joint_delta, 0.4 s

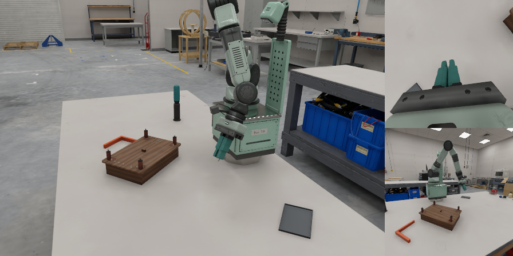R joints -31 33 35 135 77 -37 141, 263 302 194, 47 17 -87, 26 -96 -5, 6. Camera 673 1123 659, -33 -87 -37, -94 35 1

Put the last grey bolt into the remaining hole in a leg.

R603467478495733567386494
